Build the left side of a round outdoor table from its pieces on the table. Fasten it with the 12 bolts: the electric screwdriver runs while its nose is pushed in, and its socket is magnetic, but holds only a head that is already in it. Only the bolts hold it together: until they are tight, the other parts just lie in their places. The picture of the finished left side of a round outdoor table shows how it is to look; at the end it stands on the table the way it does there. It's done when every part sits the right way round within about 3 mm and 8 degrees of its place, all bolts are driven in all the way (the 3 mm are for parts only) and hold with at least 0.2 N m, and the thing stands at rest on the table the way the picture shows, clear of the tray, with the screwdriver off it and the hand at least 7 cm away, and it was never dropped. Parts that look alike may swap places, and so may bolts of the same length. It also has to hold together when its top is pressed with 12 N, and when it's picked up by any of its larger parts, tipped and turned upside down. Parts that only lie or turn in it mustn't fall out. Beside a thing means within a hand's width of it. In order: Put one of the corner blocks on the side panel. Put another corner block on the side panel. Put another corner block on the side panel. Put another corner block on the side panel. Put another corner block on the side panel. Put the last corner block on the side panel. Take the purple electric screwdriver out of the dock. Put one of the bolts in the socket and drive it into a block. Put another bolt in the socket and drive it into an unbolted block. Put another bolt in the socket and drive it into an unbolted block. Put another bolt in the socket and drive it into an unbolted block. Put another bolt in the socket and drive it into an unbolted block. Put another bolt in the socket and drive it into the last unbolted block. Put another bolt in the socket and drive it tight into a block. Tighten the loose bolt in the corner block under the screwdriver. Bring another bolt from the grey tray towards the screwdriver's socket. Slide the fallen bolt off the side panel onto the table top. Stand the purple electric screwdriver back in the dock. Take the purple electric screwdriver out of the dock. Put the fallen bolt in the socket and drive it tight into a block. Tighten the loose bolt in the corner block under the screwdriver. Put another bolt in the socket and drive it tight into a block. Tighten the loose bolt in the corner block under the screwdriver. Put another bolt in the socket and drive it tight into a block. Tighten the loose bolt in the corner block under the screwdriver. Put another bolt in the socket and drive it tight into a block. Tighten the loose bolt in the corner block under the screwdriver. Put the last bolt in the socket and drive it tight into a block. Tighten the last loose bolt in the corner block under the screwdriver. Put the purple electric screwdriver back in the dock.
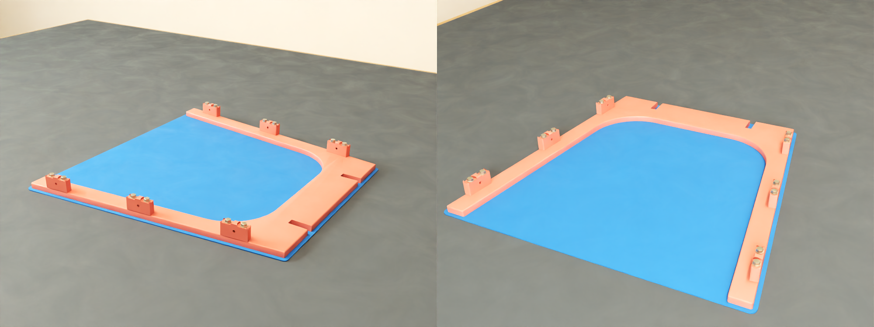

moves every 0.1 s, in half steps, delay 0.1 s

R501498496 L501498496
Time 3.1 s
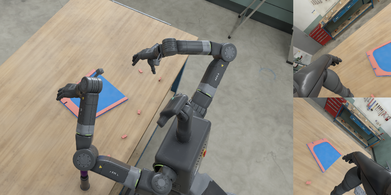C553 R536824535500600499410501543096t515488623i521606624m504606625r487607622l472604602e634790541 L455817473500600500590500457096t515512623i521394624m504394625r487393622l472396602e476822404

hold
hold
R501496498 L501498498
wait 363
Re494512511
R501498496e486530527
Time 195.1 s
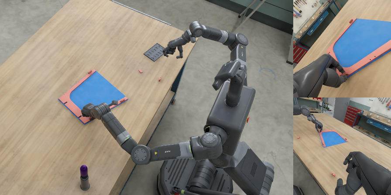C553 R582859589497593465400501510029t516516607i516578608m506544574r490540566l479539560e682840613 L471902504497600497565500424000t516463624i516445625m507455563r490457556l478458551e539860428

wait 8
L501496496
L503494497500498500500
L503494497
L503494497
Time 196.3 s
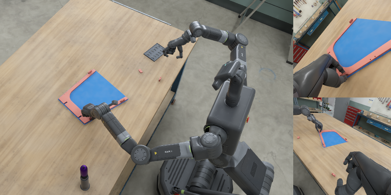C553 R582859589497593465400501510029t516516607i516578608m506544574r490540566l479539560e682840613 L471901504497600497565499424000t516463624i516445625m507455563r490457556l478458551e539860428

L503496497
hold
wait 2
Lt502488496
hold
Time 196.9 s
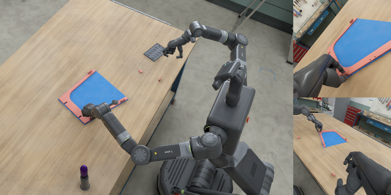C553 R582859589497593465400501510029t516516607i516578608m506544574r490540566l479539560e682840613 L471901504497600497565499424000t516463624i516445625m507455563r490457556l478458551e539860428

hold
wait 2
L501500498502498501500
hold
L501502498
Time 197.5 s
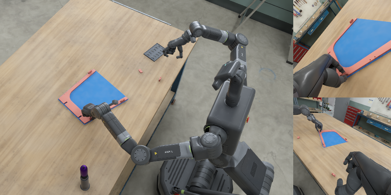C553 R582859589497593465400501510029t516516607i516578608m506544574r490540566l479539560e682840613 L471901504497600497566500425000t516462624i516445626m507455563r490457556l478458551e539860428

hold
L501502498
Lt502489496
hold
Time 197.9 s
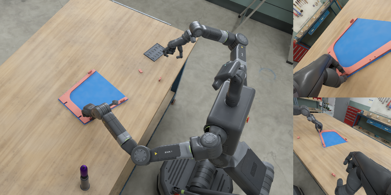C553 R582859589497593465400501510029t516516607i516578608m506544574r490540566l479539560e682840613 L471902504497600498566500425000t516463624i516445625m507455563r490457556l478458551e539861428

hold
hold
hold
L501498498
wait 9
Lt501494498i501506498
Lt500499500i500501500
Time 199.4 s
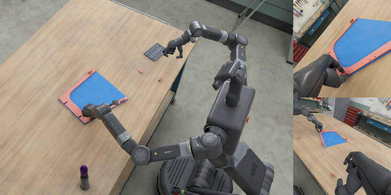C553 R582859589497593465400501510029t516516607i516578608m506544574r490540566l479539560e682840613 L471902504497600498566500425000t516463624i516445625m507455563r490457556l478458551e539861428

Lt500501500i500499500
Lt500501500i500498500
Lt501502500i500497500
Lt500502500i499497500
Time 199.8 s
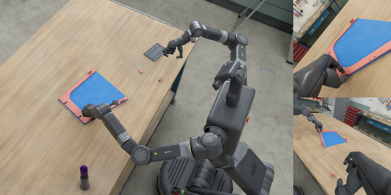C553 R582859589497593465400501510029t516516607i516578608m506544574r490540566l479539560e682840613 L471901504497600498566500425000t515465625i516444626m507455563r490457556l478458551e539861428

Lt500506500i499491500m500500502r500501502l500501501
Li498490500m500501507r500502506l501502505
Lt500503500i499491500m500501505r500501505l500502504
Lt500501500i499494500m500503505r500501503l501502504
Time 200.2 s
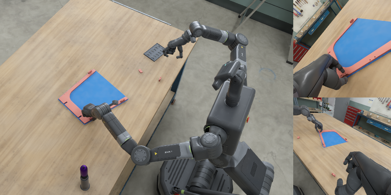C553 R582859589497593465400501510029t516516607i516578608m506544574r490540566l479539560e682840613 L471902504497600498566500425006t515468625i516440625m507455564r490458557l478458551e539861428

Lm500500505r500502504l500501504
Li499499500m500500505l501501504
Ll500500503
Li500502500m499500502r500500502
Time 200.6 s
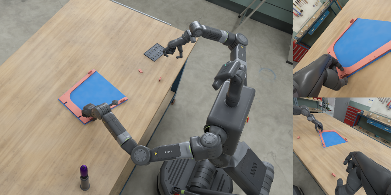C553 R582859589497593465400501510029t516516607i516578608m506544574r490540566l479539560e682840613 L471902504497600498566500425011t515471625i515432625m507457572r490460563l479461558e539861428

Li500503500l500500501
Li500504500
Li500504500r500499501
Li501504500
hold
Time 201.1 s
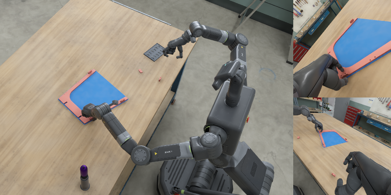C553 R582859589497593465400501510029t516516607i516578608m506544574r490540566l479539560e682840613 L471901504497600498566500425010t515471625i515435626m506457573r490460566l479461560e539861428

Li500503500
hold
Li500502499
Li500501499
hold
Li500498500
hold
